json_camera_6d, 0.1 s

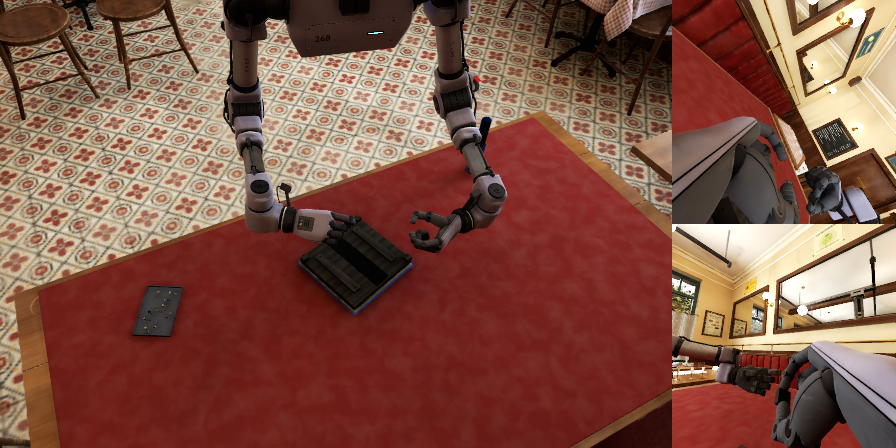R 34 6 1304, 80 21 56, 57 3 -82, 5, tips 15 31 108, 22 58 109, 5 45 63, -12 43 56, -28 40 51. L 178 10 1294, -98 -19 -3, 15 -84 53, 16, tips 15 -24 108, 23 -68 109, 5 -43 74, -11 -40 66, -27 -37 60. Base. Camera 1205, 0 -64 -77
{"right": {"position": [0.034, 0.006, 1.304], "rotation": [0.186, -0.978, 0.097, 0.566, 0.026, -0.824], "gripper": 0.005, "thumb": [0.015, 0.031, 0.108], "index": [0.022, 0.058, 0.109], "middle": [0.005, 0.045, 0.063], "ring": [-0.012, 0.043, 0.056], "little": [-0.028, 0.040, 0.051]}, "left": {"position": [0.178, 0.010, 1.294], "rotation": [0.122, -0.514, -0.849, 0.146, -0.837, 0.527], "gripper": 0.016, "thumb": [0.015, -0.024, 0.108], "index": [0.023, -0.068, 0.109], "middle": [0.005, -0.043, 0.074], "ring": [-0.011, -0.040, 0.066], "little": [-0.027, -0.037, 0.060]}, "base": [0.000, 0.000, 0.000]}

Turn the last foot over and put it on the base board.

{"right": {"position": [0.063, 0.001, 1.299], "rotation": [0.144, -0.952, 0.270, 0.458, -0.178, -0.871], "gripper": 0.000, "thumb": [0.017, 0.044, 0.103], "index": [0.021, 0.045, 0.102], "middle": [0.005, 0.044, 0.063], "ring": [-0.012, 0.043, 0.056], "little": [-0.027, 0.040, 0.051]}, "left": {"position": [0.159, 0.012, 1.300], "rotation": [0.213, -0.494, -0.843, 0.167, -0.832, 0.530], "gripper": 0.016, "thumb": [0.015, -0.025, 0.109], "index": [0.023, -0.068, 0.110], "middle": [0.005, -0.043, 0.075], "ring": [-0.011, -0.040, 0.066], "little": [-0.027, -0.037, 0.060]}, "base": [0.000, 0.000, 0.000]}
